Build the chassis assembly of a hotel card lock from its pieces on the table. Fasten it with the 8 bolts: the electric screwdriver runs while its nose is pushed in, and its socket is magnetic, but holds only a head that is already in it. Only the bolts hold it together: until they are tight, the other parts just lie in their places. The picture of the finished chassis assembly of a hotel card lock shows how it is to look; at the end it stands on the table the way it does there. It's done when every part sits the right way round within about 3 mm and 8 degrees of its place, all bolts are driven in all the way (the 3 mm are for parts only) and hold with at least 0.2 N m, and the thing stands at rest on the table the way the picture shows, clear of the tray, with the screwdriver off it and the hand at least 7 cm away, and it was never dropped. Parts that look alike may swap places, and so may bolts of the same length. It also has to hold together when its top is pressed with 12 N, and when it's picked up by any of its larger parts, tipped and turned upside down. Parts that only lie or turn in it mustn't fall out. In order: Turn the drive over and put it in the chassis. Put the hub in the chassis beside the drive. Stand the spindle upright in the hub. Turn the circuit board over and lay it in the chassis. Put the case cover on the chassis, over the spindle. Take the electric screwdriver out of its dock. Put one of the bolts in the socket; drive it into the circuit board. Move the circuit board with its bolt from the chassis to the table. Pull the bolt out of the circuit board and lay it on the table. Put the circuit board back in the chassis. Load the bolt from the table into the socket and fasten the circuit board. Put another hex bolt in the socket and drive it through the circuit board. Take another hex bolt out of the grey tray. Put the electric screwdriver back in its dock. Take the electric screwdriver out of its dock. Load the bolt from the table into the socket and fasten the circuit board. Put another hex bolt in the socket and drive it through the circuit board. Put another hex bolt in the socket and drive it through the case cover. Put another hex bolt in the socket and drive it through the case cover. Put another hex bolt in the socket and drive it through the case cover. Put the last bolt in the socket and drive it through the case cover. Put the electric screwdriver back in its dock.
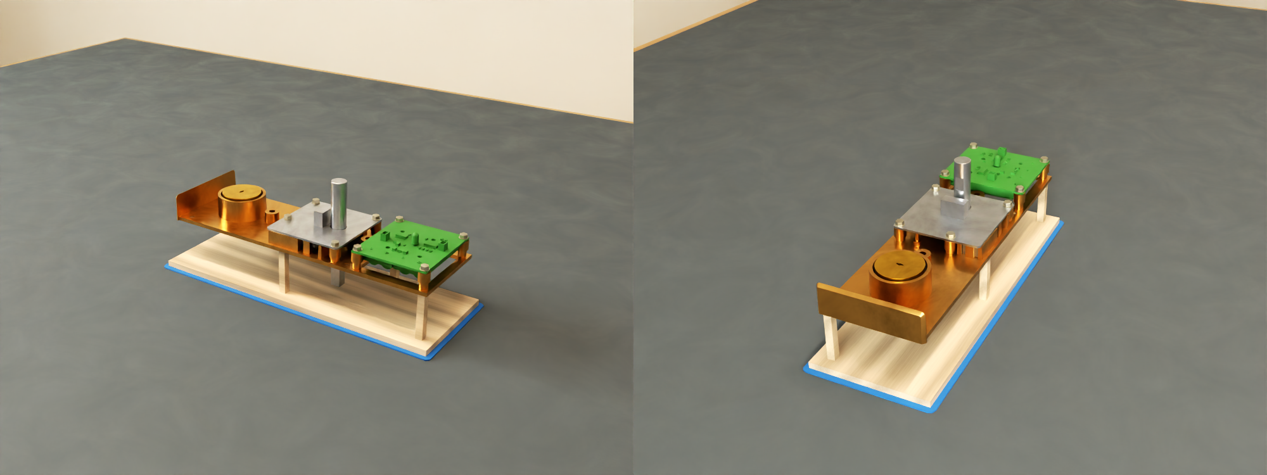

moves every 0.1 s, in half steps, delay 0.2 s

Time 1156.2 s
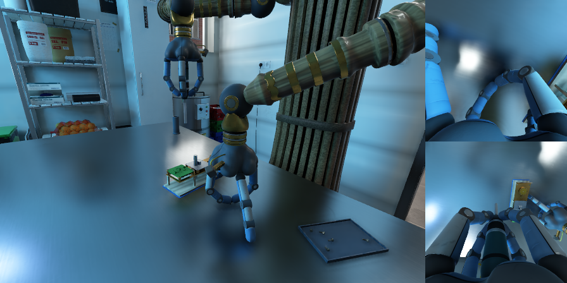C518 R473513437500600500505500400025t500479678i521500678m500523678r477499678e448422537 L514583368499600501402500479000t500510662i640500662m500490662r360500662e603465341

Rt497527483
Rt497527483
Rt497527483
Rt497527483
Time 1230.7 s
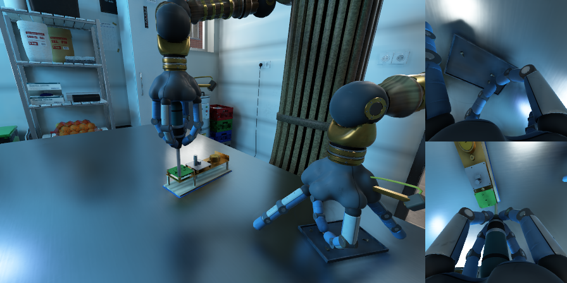C518 R476541380499600500477500403025t500479678i521500678m500523678r477499678e464439480 L563581337500600499493499400008t500514663i646500658m500487663r354500657e662482352

Rt496528482
R501510504t496527482
R501508504500500500500t496527482
Rt496528482
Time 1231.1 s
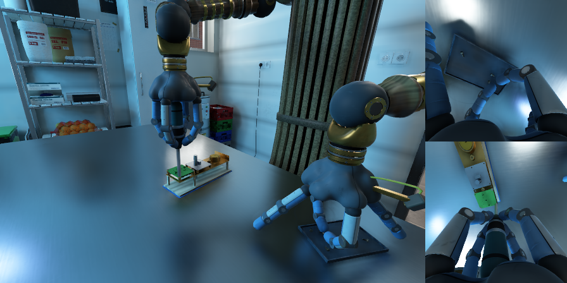C518 R476541380499600500477500403024t500479678i521500678m500523678r477499678e464439480 L563581337500600499493499400008t500514663i646500658m500487663r354500657e662482352

Rt496528482
R503510506t496528482
Rt496528482
Rt496527482
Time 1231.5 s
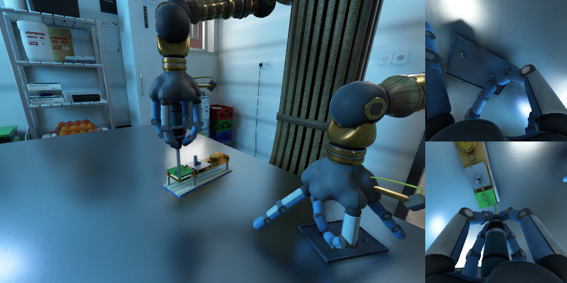C518 R476541380499600501477500403024t500479678i521500678m500523678r477499678e464439480 L563581337500600499493499400008t500514663i646500658m500487663r354500657e662482352

R501508504t496527482
Rt496527482
Rt496528482
Rt496528482
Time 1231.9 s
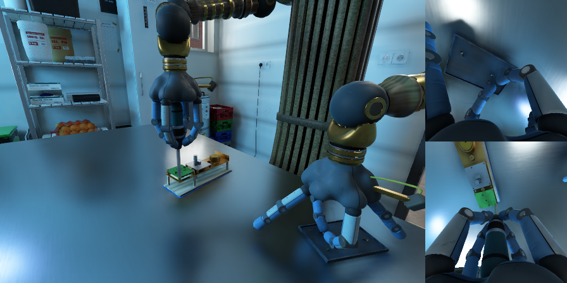C518 R476541380499600500477500403025t500479678i521500678m500523678r477499678e464439480 L563581337500600499493499400008t500514663i646500658m500487663r354500657e662482352

Rt496528482
Rt496528482
R501508504t496528482
Rt496528482
